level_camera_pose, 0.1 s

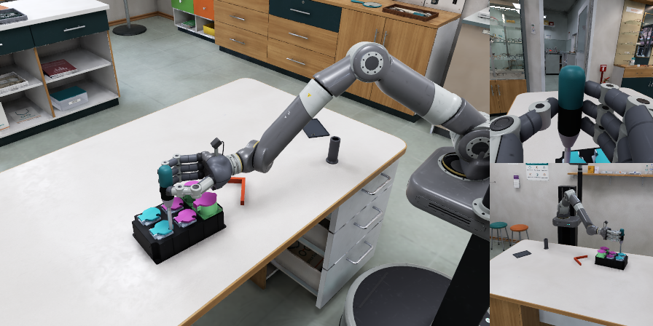R -192 674 868, -87 -1 -50, -50 0 87, 29, tips 0 -28 175, 30 24 177, 0 24 178, -30 24 178. Base. Camera 915, 1 57 82, 100 -1 0
R452668467413499450450500587029t500500500i500500500m500500500r500500500 B500500500

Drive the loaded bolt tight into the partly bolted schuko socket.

R452668467413499450450500587015t500524492i500488496m500486495r500485495
